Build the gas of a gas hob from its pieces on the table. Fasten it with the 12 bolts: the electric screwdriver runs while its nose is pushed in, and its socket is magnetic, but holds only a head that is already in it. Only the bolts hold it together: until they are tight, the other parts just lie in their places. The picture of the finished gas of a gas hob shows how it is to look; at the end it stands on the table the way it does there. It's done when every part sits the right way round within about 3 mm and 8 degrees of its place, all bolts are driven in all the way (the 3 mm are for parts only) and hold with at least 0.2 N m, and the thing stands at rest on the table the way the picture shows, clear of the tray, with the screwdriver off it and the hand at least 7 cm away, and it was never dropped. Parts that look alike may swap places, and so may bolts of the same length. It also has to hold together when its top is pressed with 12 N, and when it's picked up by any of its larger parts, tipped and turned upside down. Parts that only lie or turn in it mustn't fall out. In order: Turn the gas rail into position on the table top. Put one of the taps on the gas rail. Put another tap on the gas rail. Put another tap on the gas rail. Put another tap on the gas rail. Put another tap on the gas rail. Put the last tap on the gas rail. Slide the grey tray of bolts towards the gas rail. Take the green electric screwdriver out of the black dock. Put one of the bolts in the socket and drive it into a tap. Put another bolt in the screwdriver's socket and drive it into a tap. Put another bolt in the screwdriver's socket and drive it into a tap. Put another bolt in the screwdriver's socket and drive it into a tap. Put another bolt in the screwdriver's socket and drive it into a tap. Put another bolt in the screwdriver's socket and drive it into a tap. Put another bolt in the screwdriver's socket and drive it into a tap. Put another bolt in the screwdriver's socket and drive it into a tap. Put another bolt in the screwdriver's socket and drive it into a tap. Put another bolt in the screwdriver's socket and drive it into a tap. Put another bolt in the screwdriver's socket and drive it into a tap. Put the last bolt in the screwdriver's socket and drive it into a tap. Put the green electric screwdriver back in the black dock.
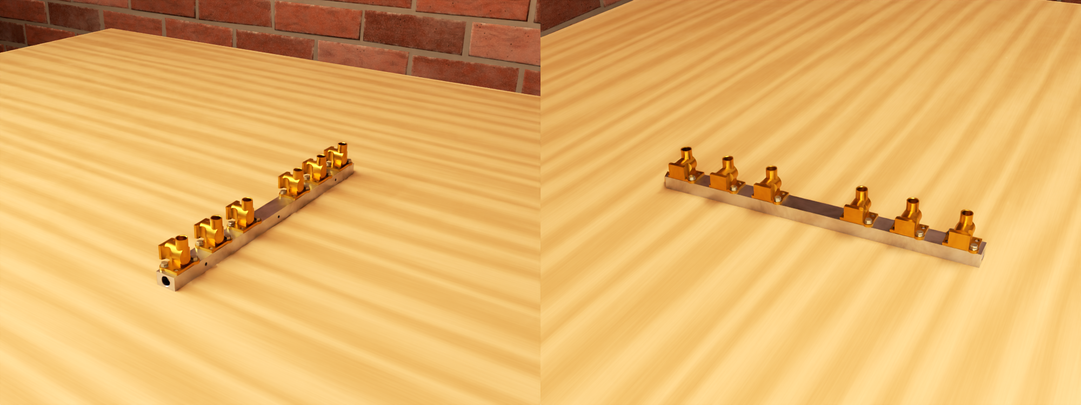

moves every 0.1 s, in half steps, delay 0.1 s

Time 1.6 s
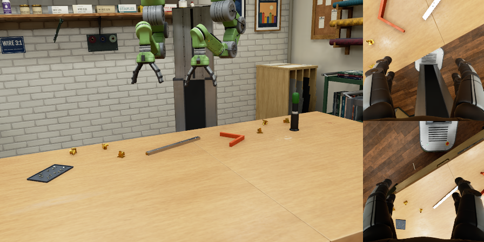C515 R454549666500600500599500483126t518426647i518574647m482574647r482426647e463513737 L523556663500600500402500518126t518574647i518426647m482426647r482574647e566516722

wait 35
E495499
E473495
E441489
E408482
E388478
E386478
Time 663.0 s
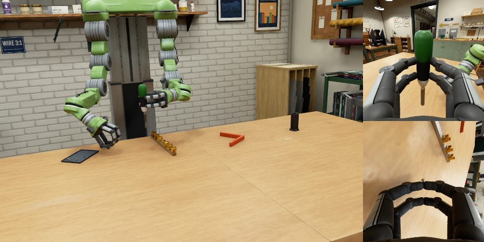C515 R425607584574565482558426467000t518494629i518507630m482506630r482494630e385556672 L458562586435499424424502565022t519518645i518481645m482481645r482519645e484554709

R521496506522522476500 Li499543474m499543474r499456471
R523498507522520476500 Li499543474m499543474r499456471
R523496507522518476500 Li499543473m499543473r499456471
R523496507522518476500 Li499543473m499543473r499456471
R523496507522518476500 Li499543473m499543473r499456470
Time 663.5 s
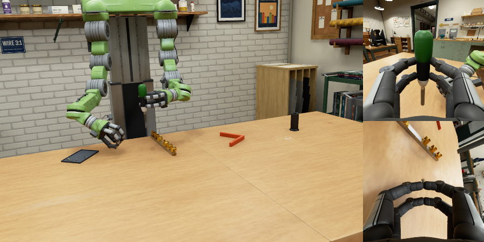C515 R431606585582553479534425443000t518494629i518507630m482506630r482494630e385556673 L458562586435499424424502565022t519518645i518481645m482481645r482519645e484554709

R523496507522518476500 Li499543473m499543473r499456470
R521496506525516475500 Li499543473m499543473r499456470
R520496504525514475500 Li499543473m499543473r499456471
R520496504525512475500 Li499543473m499543473r499456471
R522498504525512475500 Li499543473m499543473r499456471
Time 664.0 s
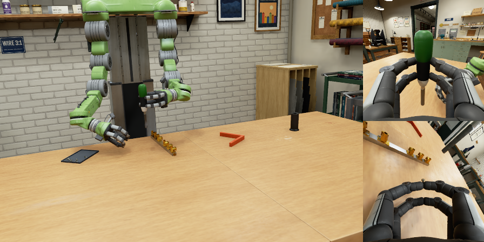C515 R437605586589539477508436424000t518494629i518507630m482506630r482494630e385557674 L458562586435499424424502565022t519518645i518481645m482481645r482519645e484554709

R522498504527512476500 Li499543473m499543473r499456470
R524496505527512476500 Li499543473m499543473r499456470
R524498505525510475500 Li499543473m499543473r499456471
R521500506525508473500 Li499543473m499543473r499456471
R520498504527508474500 Li499543473m499543473r499456471
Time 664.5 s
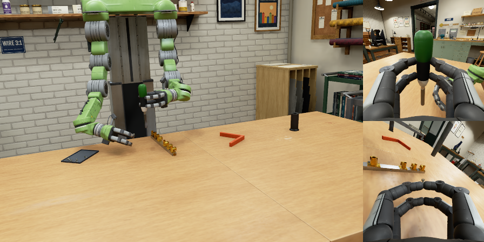C515 R443605586594524476488456411000t518494629i518507630m482506630r482494630e386557672 L458562586435499424424502565022t519518645i518481645m482481645r482519645e484554709

R522498504527510476500 Li499543473m499543473r499456470
R524498505525510475500 Li499543473m499543473r499456470
R523498507525508473500i500493495 Li499543473m499543473r499456471
R524496505525508473500 Li499543473m499543473r499456471
R527496502527508476500 Li499543473m499543473r499456471
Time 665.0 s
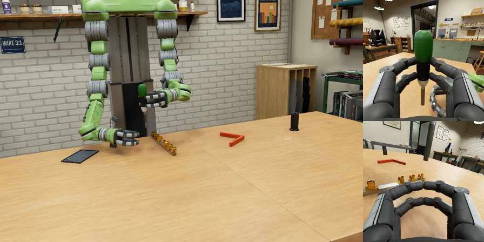C515 R449604587596508472474484405000t518494629i518507630m482506630r482494630e387557670 L458562586435499424424502565022t519518645i518481645m482481645r482519645e484554709

R533494498520508482500 Li499543473m499543473r499456471
R539490494511504489500 Li499543473m499543473r499456471
R537490493505502493500 Li499543473m499543473r499456471
R531490493 Li499543473m499543473r499456471
R519494496 Li499543473m499543473r499456471
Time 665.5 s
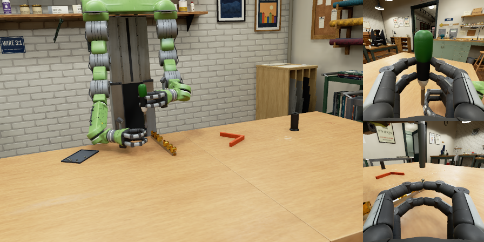C515 R458603585595500468468500405000t518494629i518507630m482506630r482494630e390557667 L458562586435499424424502565022t519518645i518481645m482481645r482519645e484554709

Li499543473m499543473r499456471
Li499543473m499543473r499456471
Li499543473m499543473r499456471
Li499543473m499543473r499456471
Li499543473m499543473r499456471
Li499543473m499543473r499456471
Li499543473m499543473r499456471
Li499543473m499543473r499456471
Li499543473m499543473r499456471
Li499543473m499543473r499456471
Li499543473m499543473r499456471
R501496503 Li499543473m499543473r499456471
R499490502 Li499543473m499543473r499456471
R499482502 Li499543473m499543473r499456471
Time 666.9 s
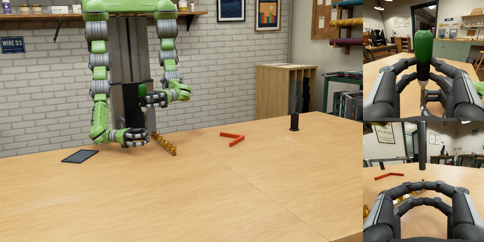C515 R460602584595500468468500405000t518494629i518507630m482506630r482494630e391557667 L458562586435499424424502565022t519518645i518481645m482481645r482519645e484554709

R499482502 Li499543473m499543473r499456471
R499484504 Li499543473m499543473r499456471
R499486504 Li499543473m499543473r499456471
R499486502 Li499543473m499543473r499456471
R499488502 Li499543473m499543473r499456471
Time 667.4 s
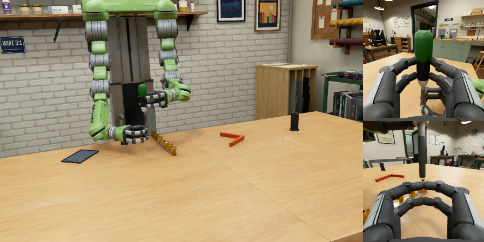C515 R459598585595500468468500405000t518494629i518507630m482506630r482494630e391557670 L458562586435499424424502565022t519518645i518481645m482481645r482519645e484554709

R501488503 Li499543473m499543473r499456471
Li499543473m499543473r499456471
R503494503 Li499543473m499543473r499456471
R500498504 Li499543473m499543473r499456471
R500498506 Li499543473m499543473r499456471
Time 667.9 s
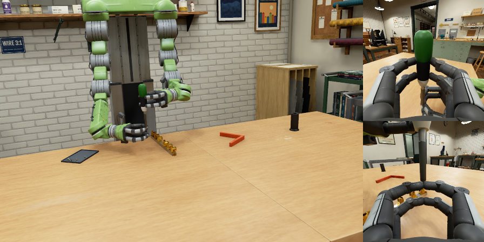C515 R459597585595500468468500405000t518494630i518507630m482506630r482494630e391557671 L458562585435499424424502565022t519518645i518481645m482481645r482519645e484554709

R497498503 Li499543473m499543473r499456471
Ri500492495 Li499544473m499543473r499456471
R498496499 Li499544473m499543473r499456471
Rt500503498 Li499544473m499543473r499456471
R502496501 Li499543473m499543473r499456471
